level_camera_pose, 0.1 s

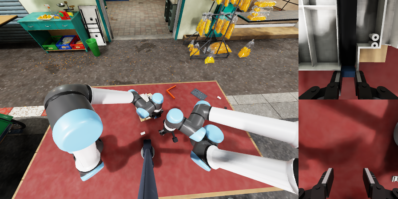R 128 738 211, -1 100 -1, -93 -1 -36, 50. L 57 812 369, 0 100 -1, 93 0 37, 20. Camera 852, 0 83 56, 100 0 0
R532684303499600499407499464050 L514703342500600499593500537020

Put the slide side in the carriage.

L514703342500600499593500537035
